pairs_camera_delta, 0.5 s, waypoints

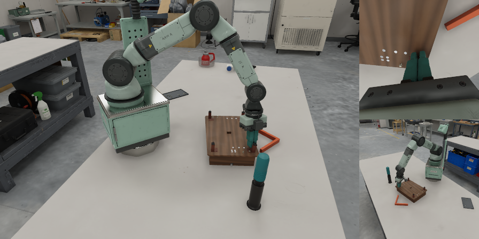R 296 98 1000, 5 93 36, 96 -15 24, 6. Camera 697, -2 -85 -52

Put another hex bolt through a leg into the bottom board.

position x=+0 y=+2 z=+1 rotation rx=+0.1 ry=+0.0 rz=-0.1 grip=-6
